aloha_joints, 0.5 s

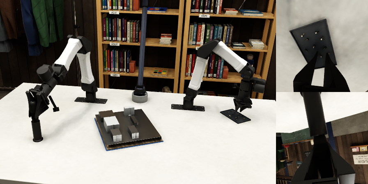R joints -15 9 114 -8 91 0, 544 -429 134, 87 -24 -43, 27 96 0, 33. L joints -71 10 112 58 89 -65, 119 580 39, 2 -2 -100, -9 100 -2, 22. Camera 1689 208 791, -91 -12 -40, -14 99 2
[-1.236, 0.178, 1.959, 1.018, 1.546, -1.143, 0.29, -0.258, 0.163, 1.995, -0.137, 1.580, 0.005, 0.44]

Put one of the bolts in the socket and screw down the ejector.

[-1.226, 0.135, 2.036, 0.982, 1.546, -1.473, 0.21, -0.258, 0.163, 1.995, -0.137, 1.580, 0.005, 0.30]
